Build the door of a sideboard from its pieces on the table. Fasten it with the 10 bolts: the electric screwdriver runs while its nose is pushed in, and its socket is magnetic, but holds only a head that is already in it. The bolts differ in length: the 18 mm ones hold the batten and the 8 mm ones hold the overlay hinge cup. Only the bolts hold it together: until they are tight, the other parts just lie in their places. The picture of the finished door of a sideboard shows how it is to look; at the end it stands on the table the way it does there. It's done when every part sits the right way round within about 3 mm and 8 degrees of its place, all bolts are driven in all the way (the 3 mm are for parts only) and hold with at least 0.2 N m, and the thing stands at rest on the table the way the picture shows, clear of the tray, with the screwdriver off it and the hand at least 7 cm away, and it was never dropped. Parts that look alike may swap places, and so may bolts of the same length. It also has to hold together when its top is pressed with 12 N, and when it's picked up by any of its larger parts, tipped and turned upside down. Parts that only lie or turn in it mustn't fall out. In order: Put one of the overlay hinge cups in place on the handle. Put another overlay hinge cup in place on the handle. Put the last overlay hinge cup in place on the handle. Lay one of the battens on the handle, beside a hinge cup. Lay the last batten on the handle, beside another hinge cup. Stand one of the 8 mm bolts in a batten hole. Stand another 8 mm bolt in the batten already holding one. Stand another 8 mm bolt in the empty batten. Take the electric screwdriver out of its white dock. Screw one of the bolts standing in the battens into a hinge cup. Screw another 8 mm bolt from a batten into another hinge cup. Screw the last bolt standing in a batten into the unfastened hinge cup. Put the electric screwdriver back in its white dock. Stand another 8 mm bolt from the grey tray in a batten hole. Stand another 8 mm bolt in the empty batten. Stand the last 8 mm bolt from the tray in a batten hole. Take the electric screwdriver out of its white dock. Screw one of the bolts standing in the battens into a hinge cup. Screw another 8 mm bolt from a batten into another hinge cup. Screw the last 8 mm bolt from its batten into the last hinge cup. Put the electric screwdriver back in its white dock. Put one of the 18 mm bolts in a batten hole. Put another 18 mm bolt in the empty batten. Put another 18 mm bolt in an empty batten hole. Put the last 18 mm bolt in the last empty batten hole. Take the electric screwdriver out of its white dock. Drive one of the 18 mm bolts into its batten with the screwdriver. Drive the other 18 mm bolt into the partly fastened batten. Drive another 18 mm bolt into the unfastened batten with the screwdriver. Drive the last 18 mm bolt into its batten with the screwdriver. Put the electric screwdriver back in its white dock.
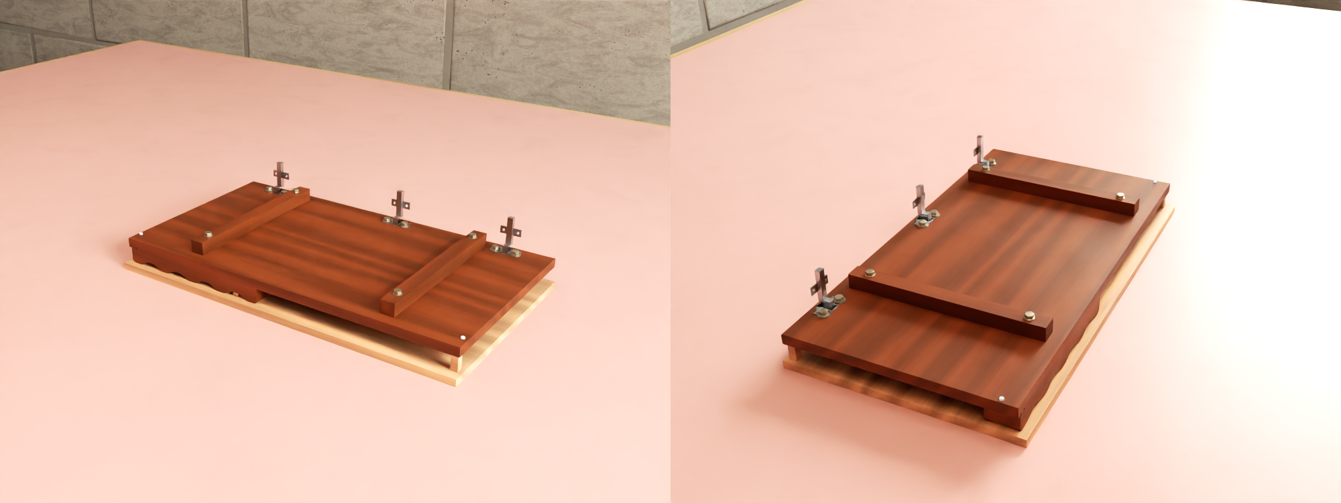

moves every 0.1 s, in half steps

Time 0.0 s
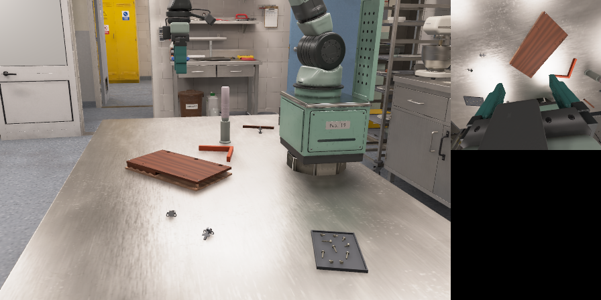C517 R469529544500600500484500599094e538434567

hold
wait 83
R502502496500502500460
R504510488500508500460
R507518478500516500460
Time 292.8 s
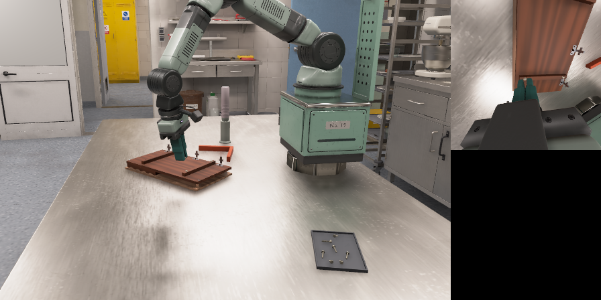C517 R467592535517597515537480591006e501472556

R421508569481520483500
R424508565479518485500
R421510567478520487500
R420510565478520489500
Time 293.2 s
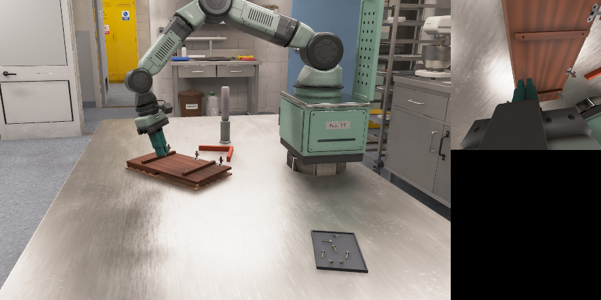C517 R451593549528596497548489587006e492482574

R420512565476520489500
R426514559478520491500
R436518552480518491500
R451520536484514495500
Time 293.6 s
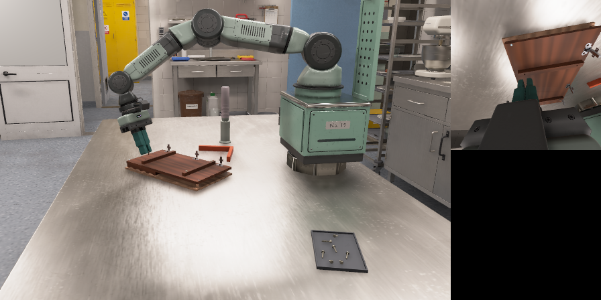C517 R437596561533592479558498581006e487499587

R465522527490510498500
R481520515494506500500
R494516506498502500500
hold
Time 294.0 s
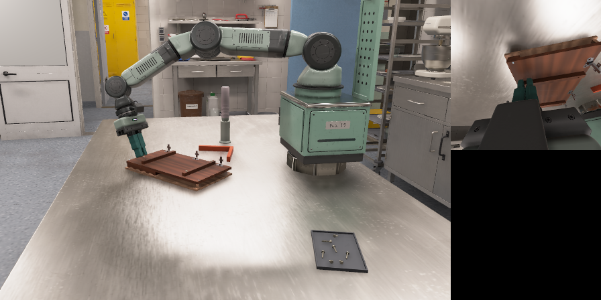C517 R434600563533591475561500579006e486509589

hold
hold
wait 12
R500500498
R504500494
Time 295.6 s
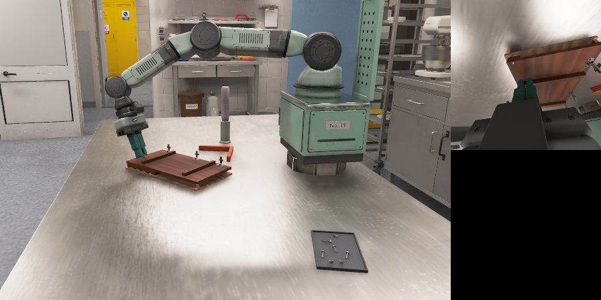C517 R434600563533591475561500579006e486509589

R506500492
R506500492
R506502494
hold
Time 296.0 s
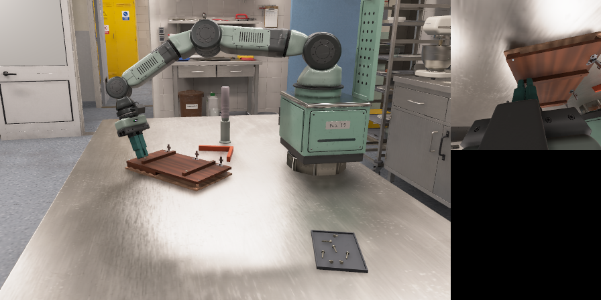C517 R435600562533591475561500579006e486507589

R502502500
R500502500
R500504500
hold
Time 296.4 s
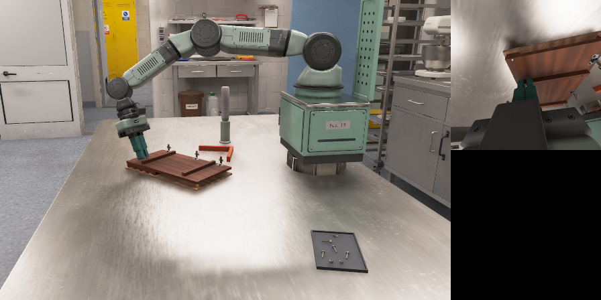C517 R435601562533591475561500579006e486507589

R500502500
R500502500
R500504500
hold
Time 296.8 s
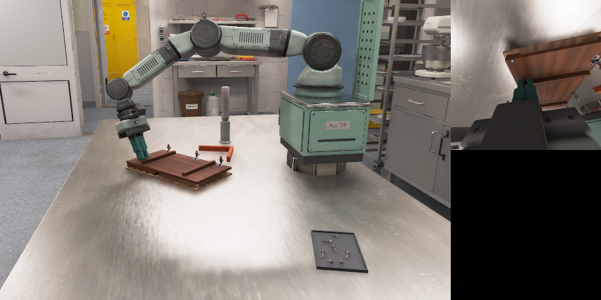C517 R435601562533591475561500579006e486508589

R500502500
hold
R500502500
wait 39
R500500500500500500506
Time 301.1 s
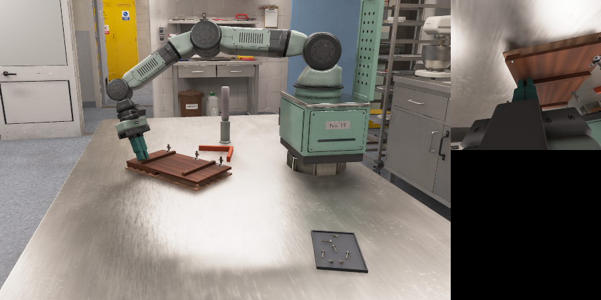C517 R435602562533591475561500579006e486508589

hold
hold
hold
R500496500
R500486500
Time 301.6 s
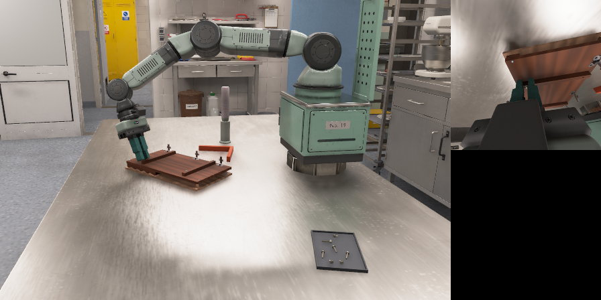C517 R435602562533591475561500579012e486508589

R500476500
R500472500
R500468500
R502458502
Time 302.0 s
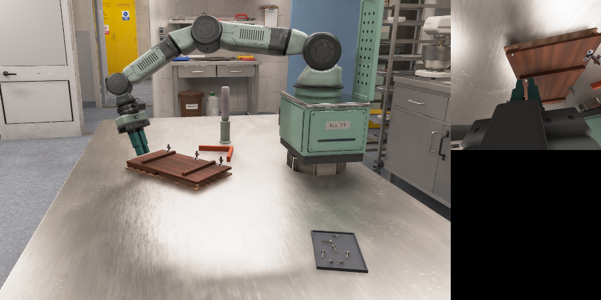C517 R435596562533591475561500579012e487504589

R504444504
R510426512e515438519
R515412521502498502500
R525406535504498504500
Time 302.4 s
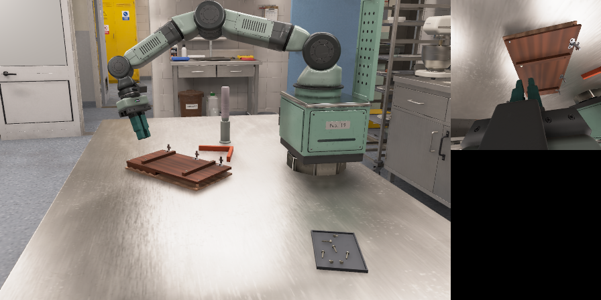C517 R437582564532592475561500579012e490491592

R534412545504498504540
R542418560504498506540
R548426564506496506540
R553434572506496508540e561414540
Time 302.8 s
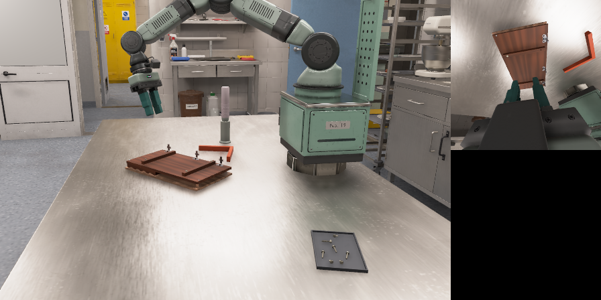C517 R445565575528594479559500581036e500471599

R557444574506496508500
R561452578508496508500
R563458578508496508500
R565464582508496508500
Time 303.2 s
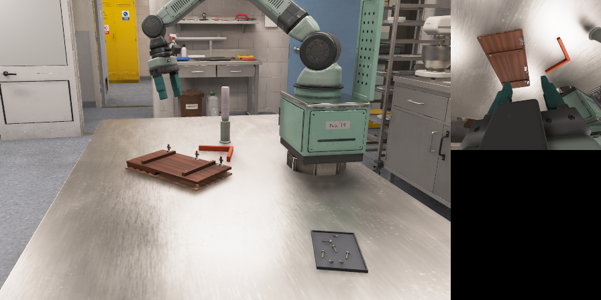C517 R458555591522596484557500582062e514455605

R565468584508496508500
R565476584506496508500
R567480589506496510500
R567484589508496510500
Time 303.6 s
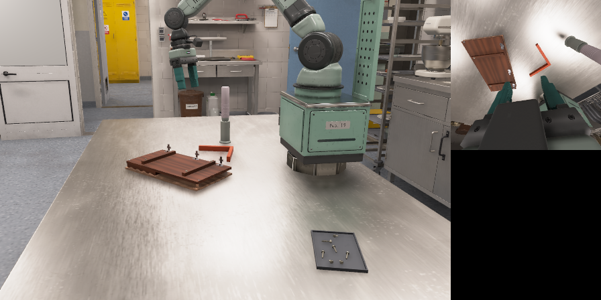C517 R471549608516598489555501584062e528444609

R567486589508494510500
R567490587508496510500e563472516
R569494589508496510500
R565500586508496510500
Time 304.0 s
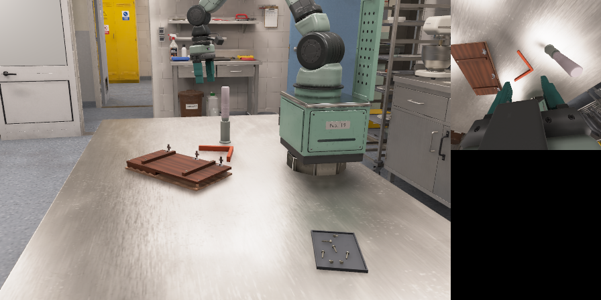C517 R485547626508600495552500585062e541437612

R563504584506496510500
R557506576506496508500
R552510568506496506500
R536516549504498506500
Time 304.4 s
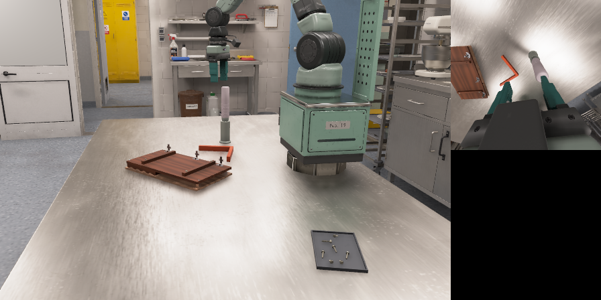C517 R497548642502600499549500587062e550435615

R527520533502500504500
R513514517502500502500
hold
hold
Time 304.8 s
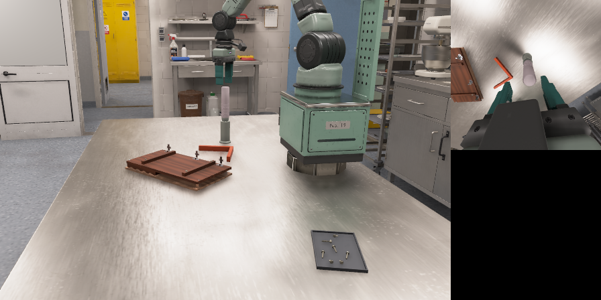C517 R500551646500600500549500587062e551436617

hold
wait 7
R500502500500500500494
R502508504
R506516508
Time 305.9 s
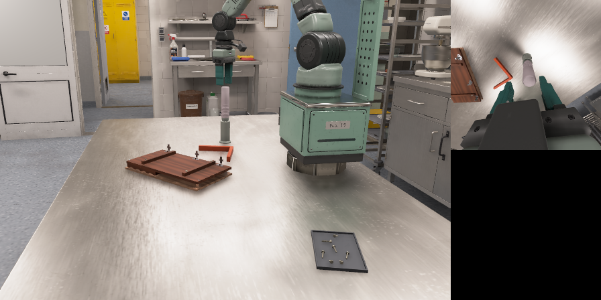C517 R501552647500600500549500587056e551436617

R506524508500500500496
R506530506
R504538504
R502544502
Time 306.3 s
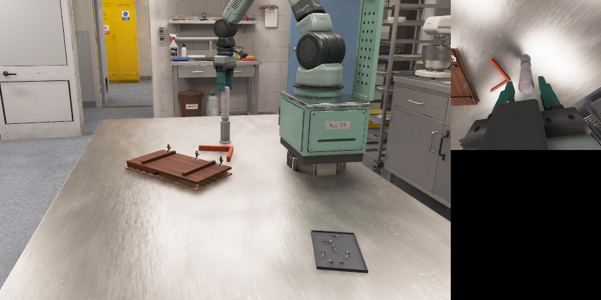C517 R502559648500600500549500587052e549438620

R500548500
R500546500
R500540500
R500534500
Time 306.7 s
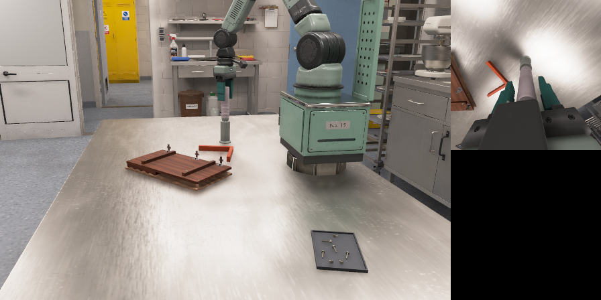C517 R502568648500600500549500587052e544442624

R500524500
R500516500
hold
hold
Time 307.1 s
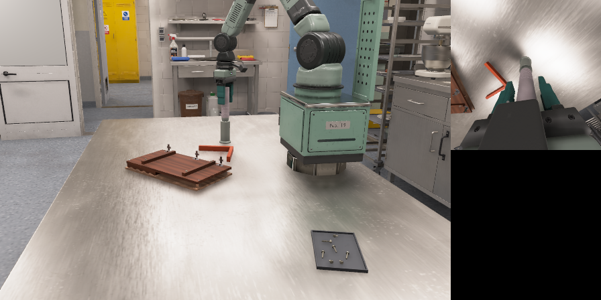C517 R502571648500600500549500587052e542444626

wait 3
R500500500500500500460
R500500500500500500460
R500500500500500500460
R500500500500500500460
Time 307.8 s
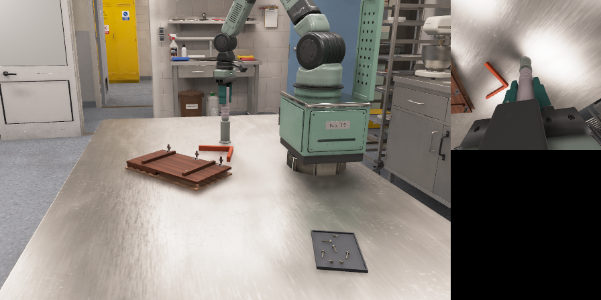C517 R502571648500600500549500587032e542444626

R500500500500500500468
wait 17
R500492500
R500476500
R500454500
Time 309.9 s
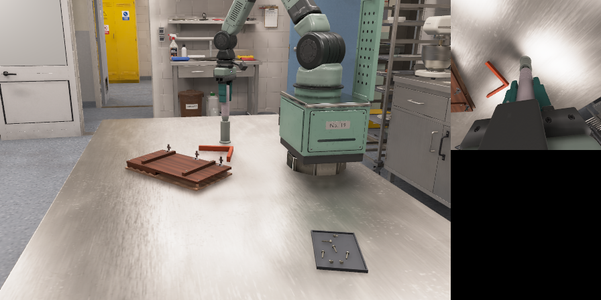C517 R502568648500600500549500587032e543443625

R500432500
R500422500e543466470
R500418500
R500416502
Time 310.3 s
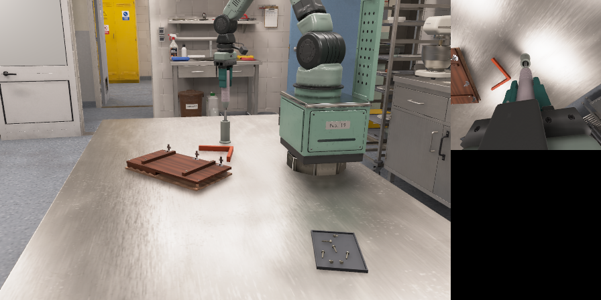C517 R502552648500600500549500587032e550437619

R498416500
R497430480500496500500
R490452444500492500500
R487474411500488500500
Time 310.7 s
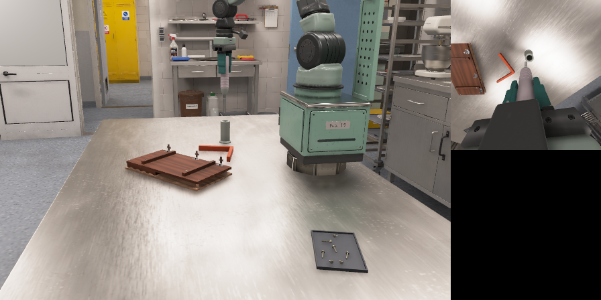C517 R500540641500600500546500589032e556431610

R484486397500486500500
R484494395500486500500
R486498399500486500500
R486500399498486500500
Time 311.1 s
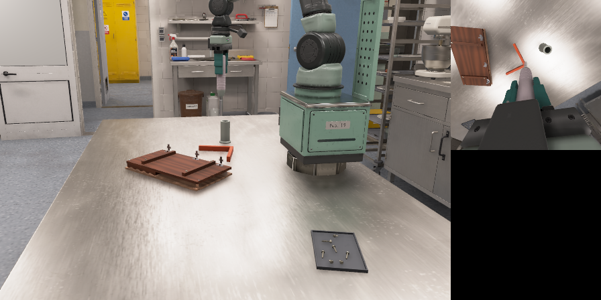C517 R497539619500600500537500593032e557428600

R486500395498486500500
R486504395500486500500
R486506397500486500500
R486510397500486500500
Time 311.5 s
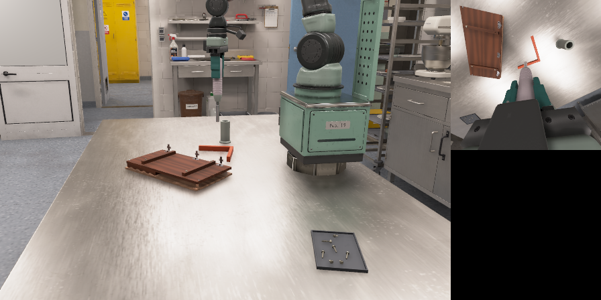C517 R494540598500600500527500596032e556428594

R484512397498486500500e476506493
R484516395500486500500
R484520397500486500500
R486526397500486500500
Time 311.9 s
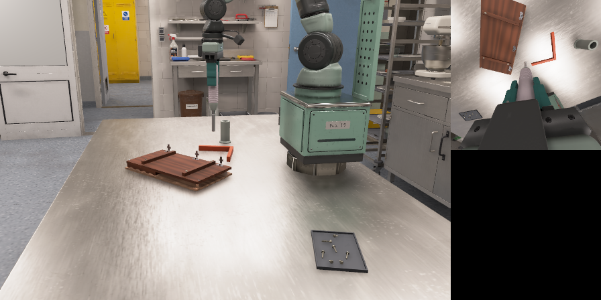C517 R491544577500600501517499598032e550429592

R486532403498486500500
R487538411498488500500
R489544426498490500500
R492546444500492500500
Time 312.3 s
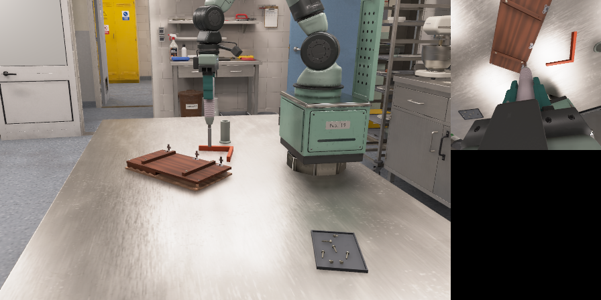C517 R489553560500600500509500600032e538433589

R495546466
R499536484
R500524496
R500510500
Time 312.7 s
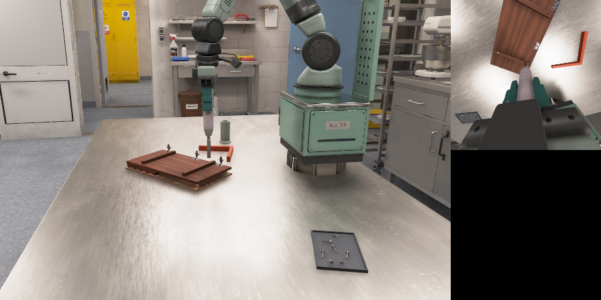C517 R488560557500600500508500600032e530437586

R500502502
hold
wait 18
R502500500
R508502500
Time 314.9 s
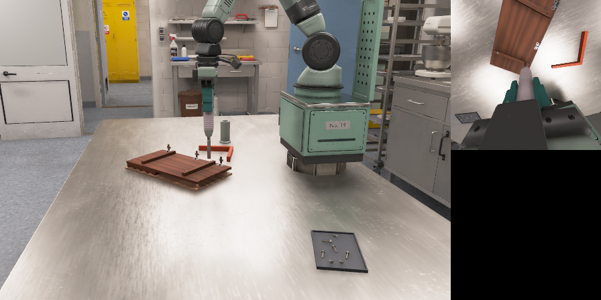C517 R489560557500600500508500600032e530438586

R510502500
R510502500
R508502500
R504502500
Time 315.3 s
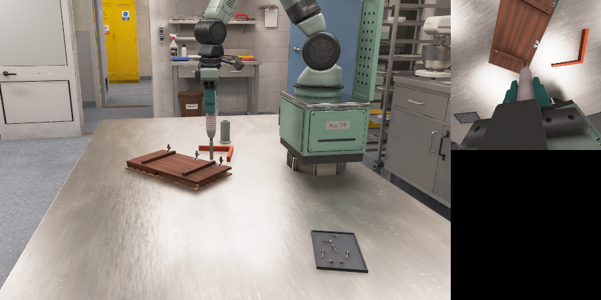C517 R490561557500600500508500600032e531437586

R500502500
R500502500
hold
R500500500
R500500500
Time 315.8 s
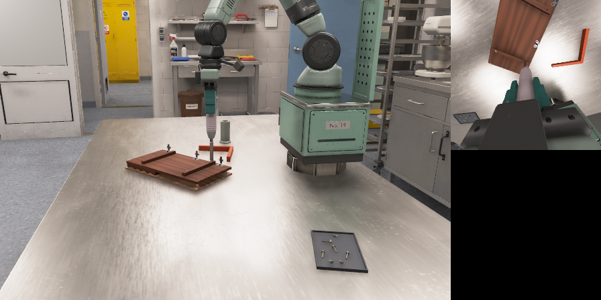C517 R490562557500600500508500600032e530438585

R500502500
hold
R500498500
hold
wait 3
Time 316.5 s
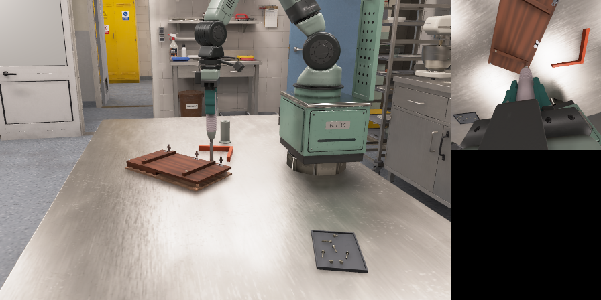C517 R490562557500600500508500600032e530438586

hold
hold
R500500498
R500504498
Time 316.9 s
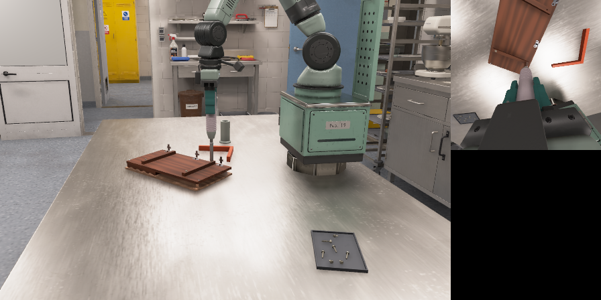C517 R490562557500600500508500600032e530438585

R500506498
R500508500
hold
hold
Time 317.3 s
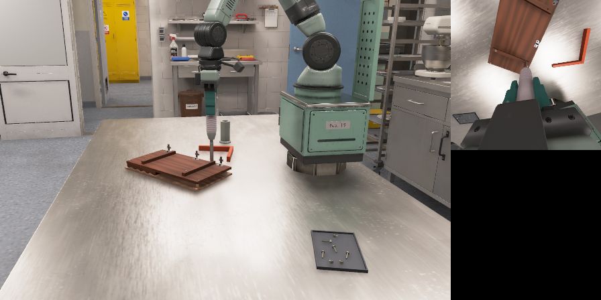C517 R490562557501600500508500600032e529438585

hold
hold
hold
R498502500
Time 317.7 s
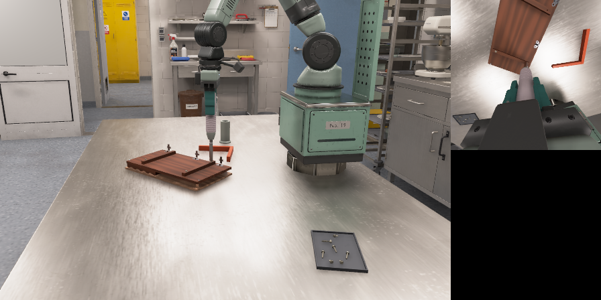C517 R490562557500600501508499600032e529438585

R502500500
hold
hold
hold
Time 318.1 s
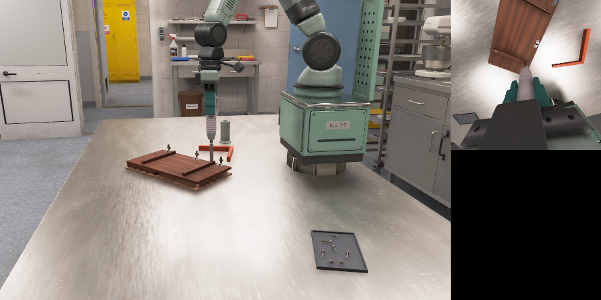C517 R490562557500600500508500600032e529438585

hold
hold
hold
R500494500
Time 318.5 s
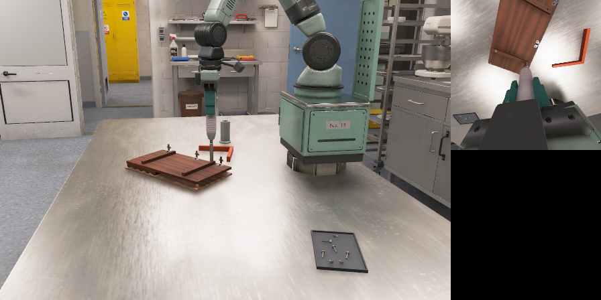C517 R490562557500600500508500600032e529438585

R500486500
R500478500
R500476500
R500476500
